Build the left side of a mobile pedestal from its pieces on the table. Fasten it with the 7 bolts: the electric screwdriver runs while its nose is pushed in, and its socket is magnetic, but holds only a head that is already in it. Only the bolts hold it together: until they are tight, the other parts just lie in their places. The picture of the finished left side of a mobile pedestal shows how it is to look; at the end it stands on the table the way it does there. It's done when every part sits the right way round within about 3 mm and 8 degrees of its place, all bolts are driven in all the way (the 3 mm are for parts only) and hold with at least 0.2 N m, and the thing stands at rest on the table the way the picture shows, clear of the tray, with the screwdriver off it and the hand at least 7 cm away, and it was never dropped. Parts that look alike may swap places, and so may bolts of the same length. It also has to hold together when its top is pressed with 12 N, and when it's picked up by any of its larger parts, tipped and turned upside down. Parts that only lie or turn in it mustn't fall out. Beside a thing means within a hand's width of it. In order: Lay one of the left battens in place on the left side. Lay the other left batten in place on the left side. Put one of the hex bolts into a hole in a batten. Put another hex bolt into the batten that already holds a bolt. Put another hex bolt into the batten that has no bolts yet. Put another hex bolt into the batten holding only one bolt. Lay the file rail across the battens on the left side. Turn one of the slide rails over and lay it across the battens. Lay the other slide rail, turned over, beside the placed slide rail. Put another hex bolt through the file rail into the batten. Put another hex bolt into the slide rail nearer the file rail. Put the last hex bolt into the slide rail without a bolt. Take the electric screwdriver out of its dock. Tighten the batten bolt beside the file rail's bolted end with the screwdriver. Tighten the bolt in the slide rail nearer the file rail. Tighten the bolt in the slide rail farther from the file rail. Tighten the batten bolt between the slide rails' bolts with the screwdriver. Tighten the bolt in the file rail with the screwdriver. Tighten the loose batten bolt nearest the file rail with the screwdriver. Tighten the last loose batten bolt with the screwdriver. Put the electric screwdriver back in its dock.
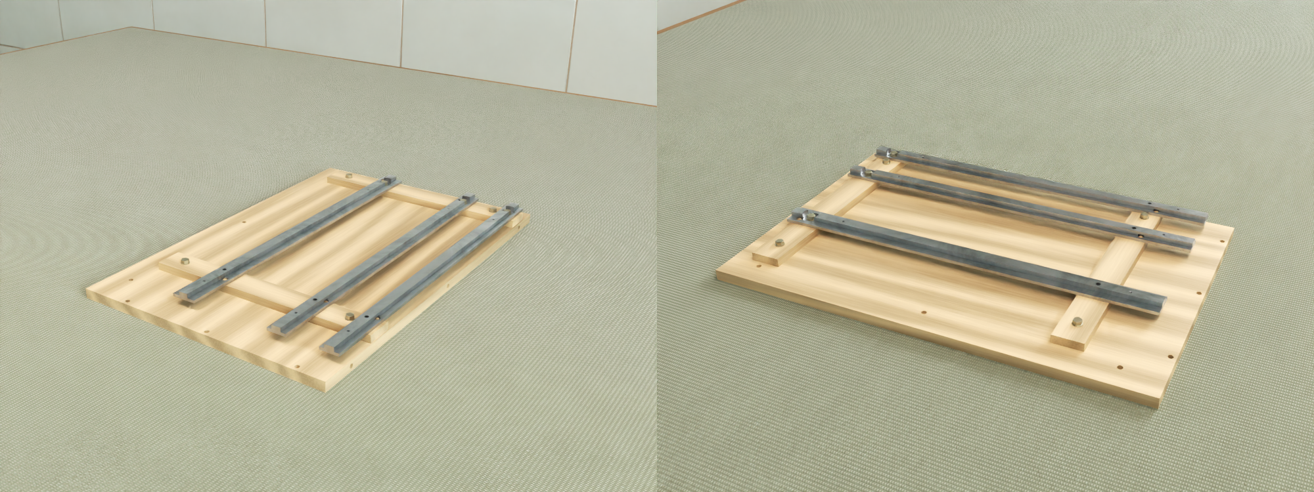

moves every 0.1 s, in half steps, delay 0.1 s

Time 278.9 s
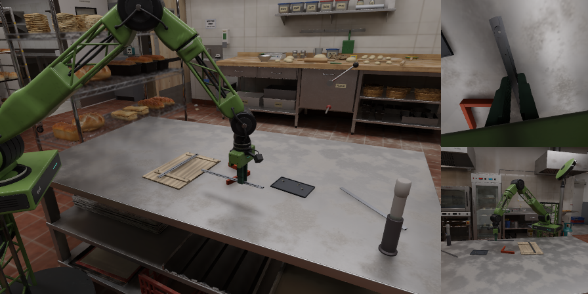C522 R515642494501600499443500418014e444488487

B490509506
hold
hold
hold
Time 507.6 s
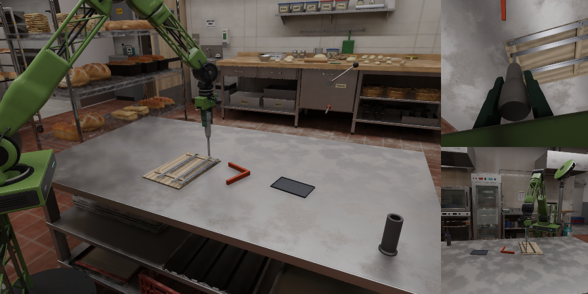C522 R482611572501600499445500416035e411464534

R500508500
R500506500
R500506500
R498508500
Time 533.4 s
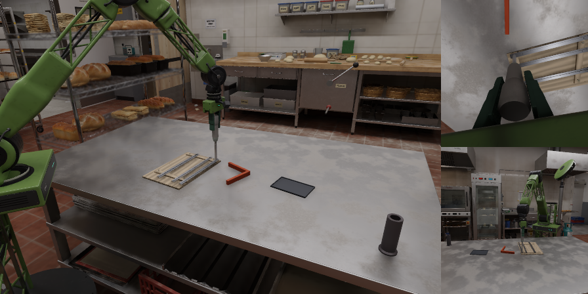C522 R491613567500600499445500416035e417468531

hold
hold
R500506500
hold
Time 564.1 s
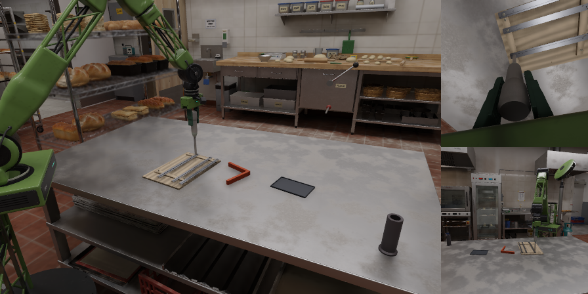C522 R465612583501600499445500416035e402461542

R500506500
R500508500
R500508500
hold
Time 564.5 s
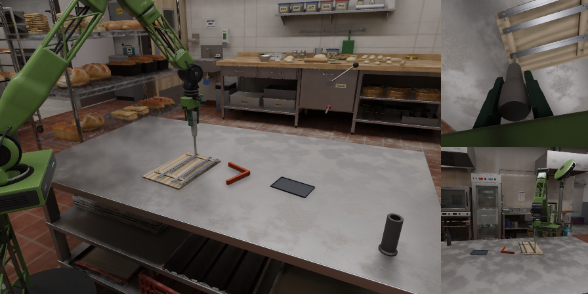C522 R465613583501600499445500416035e402462542

R500506500
hold
hold
hold
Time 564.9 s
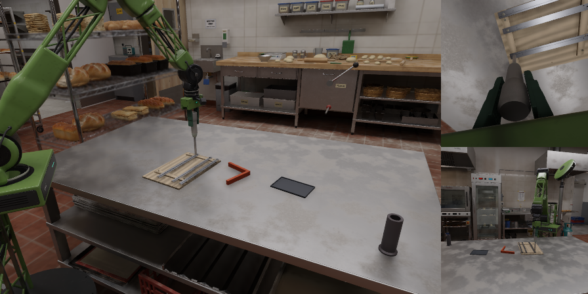C522 R465613583501600499445500416035e402462542

hold
hold
hold
hold
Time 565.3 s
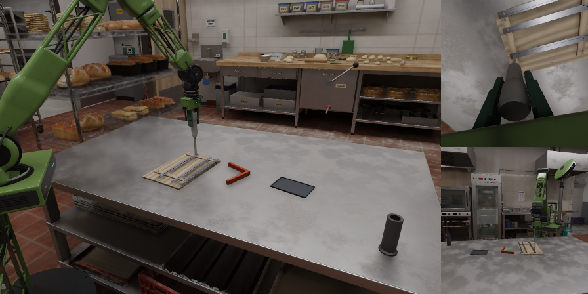C522 R465613583501600499445500416035e402462542

R500506502
hold
R500506500
hold
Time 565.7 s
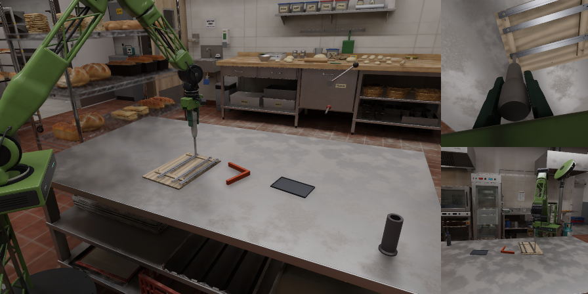C522 R465613583501600498445499416035e403462542

hold
hold
R500506500
hold
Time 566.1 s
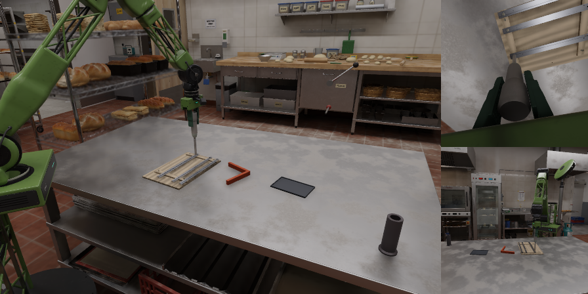C522 R465613583501600499445499416035e403462542

hold
R500506500
hold
R500506500
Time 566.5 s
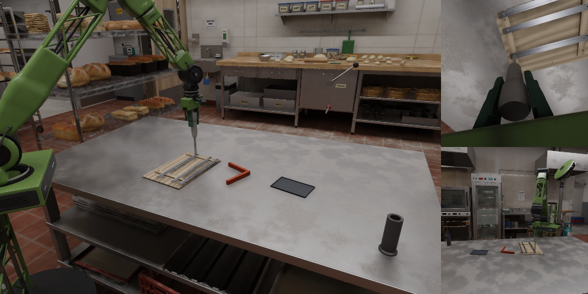C522 R465614583501600499445500416035e403462542

hold
R500506500
hold
R500506500
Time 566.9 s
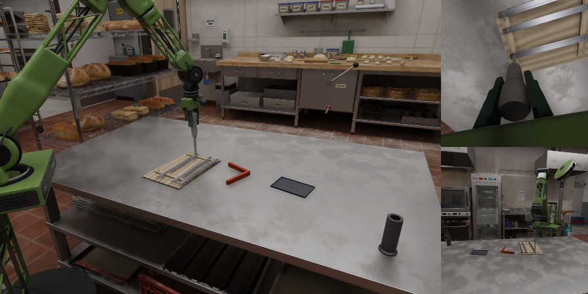C522 R465614583501600499445500416035e403462542

hold
R500506500
hold
R500506500
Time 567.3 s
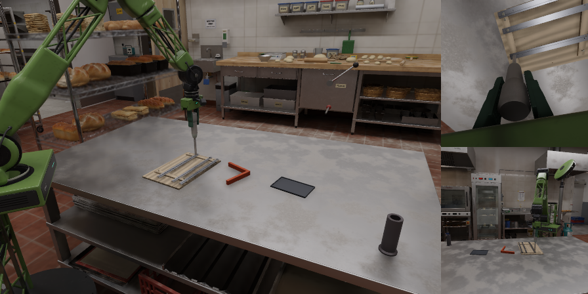C522 R465614583501600499445500416035e403462542

hold
R500506500
hold
hold
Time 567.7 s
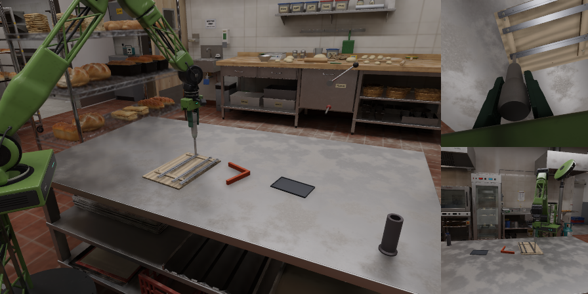C522 R465614583501600499445500416035e403462542

R500506500
hold
hold
R500506500
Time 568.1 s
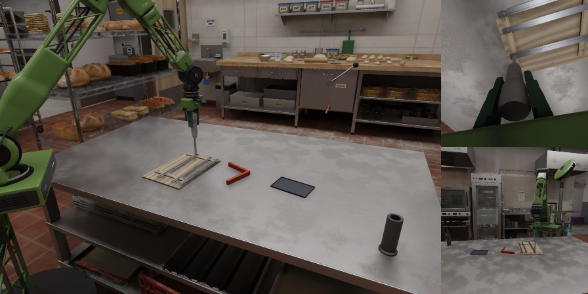C522 R465614583501600499445500416035e403462542

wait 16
R498504500500498500500
R498500500500496500500
R500496500500494500500
R500494500500492500500
R500490500
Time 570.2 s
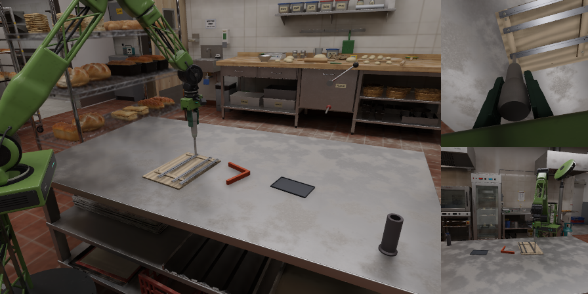C522 R465613583501600499448500415035e403462542

R500486500
R500488500
hold
hold
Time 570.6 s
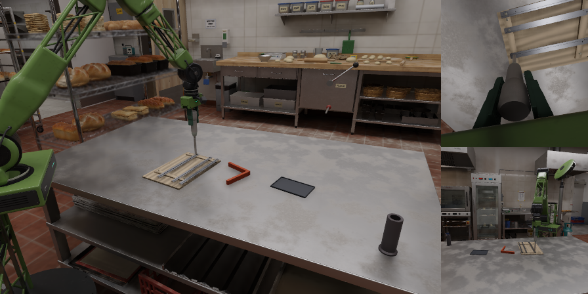C522 R465612583502600499450500414035e402461542

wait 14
R500494498
R498488498
R488482488
R475482474
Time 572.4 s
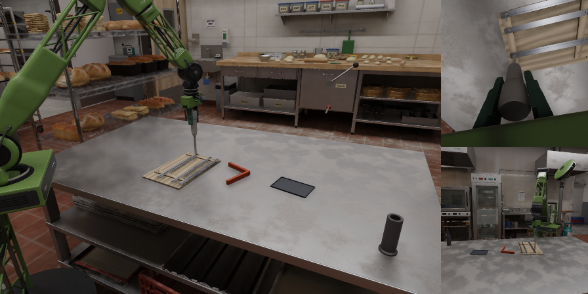C522 R465611583502600499449500414035e401460541

R461486458500502500500
R447494446
R438498439
R436496437500502500500
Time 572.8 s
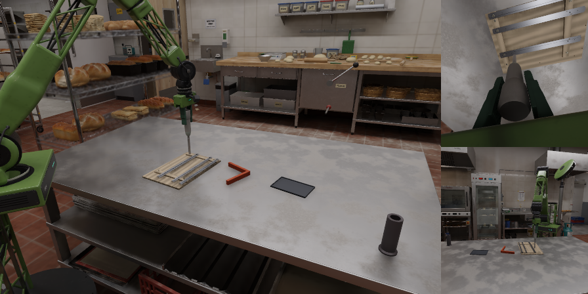C522 R457608575502600499449500414035e396454536

R436496437500504502500
R436494435
R438492437498502500500
R438494437498502500500
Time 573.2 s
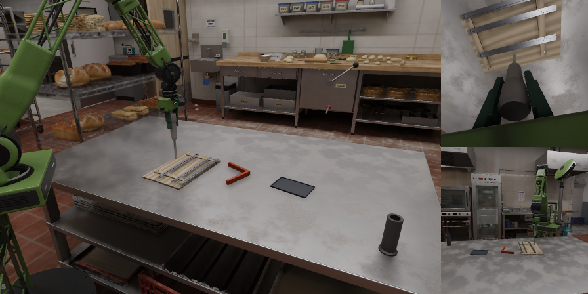C522 R442608560501600499447500415035e388447528

R440496441500502502500
R445498444500502502500
R457498458
R473500474
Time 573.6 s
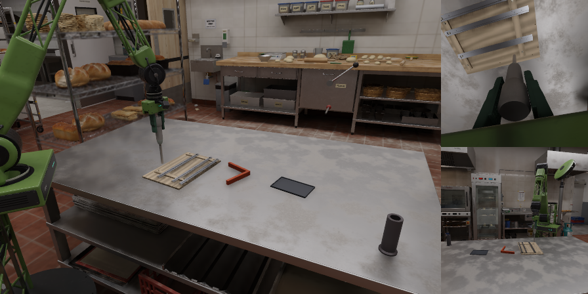C522 R429607547501600499446500416035e382441521

R488500488
R496500497500502500500
hold
hold
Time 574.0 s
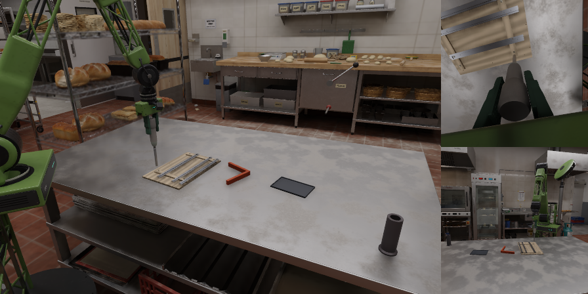C522 R425608544501600499445500416035e380440519

hold
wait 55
R502498498
R505500495
R507504493
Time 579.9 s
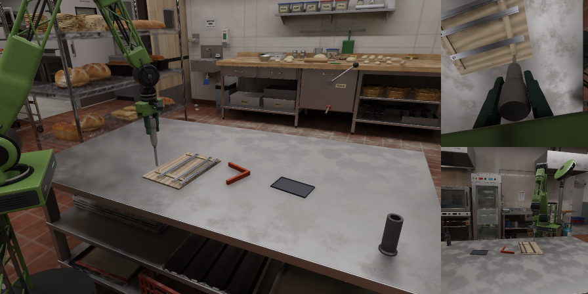C522 R426608543501600499445500416035e380440519

R509508493
R507508495
R502508498
R498510500
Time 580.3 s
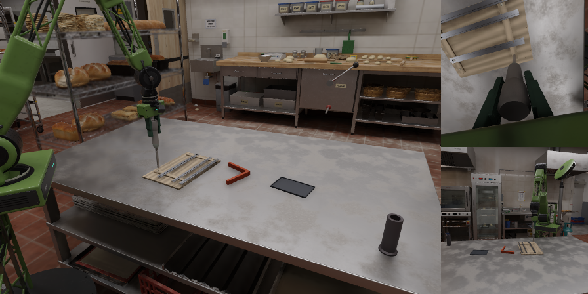C522 R427610542501600499445500417035e383441519

R500510500
R500506500
R500504500
R500504500
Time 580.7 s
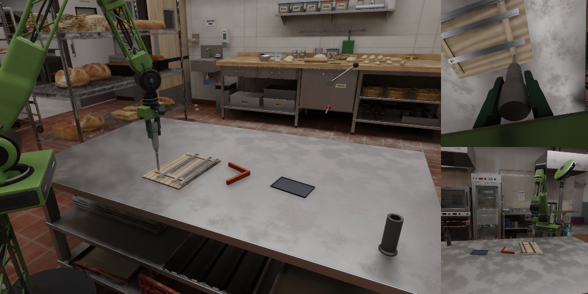C522 R427612542501600499445500416035e385443520

R500504500
R500506500
R500506500
R500506500
